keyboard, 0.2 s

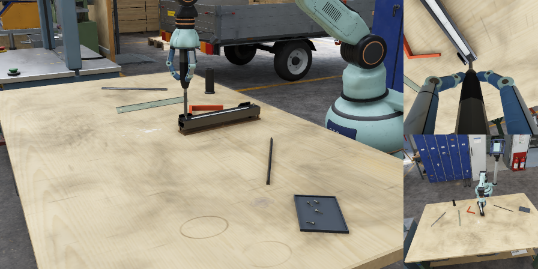R -57 298 1364, -3 100 -2, -54 -3 -84, 24, tips 0 -19 146, 18 10 146, -17 11 146. Base. Camera 489, 0 34 94, 100 1 0

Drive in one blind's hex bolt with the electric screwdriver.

> f1 x14
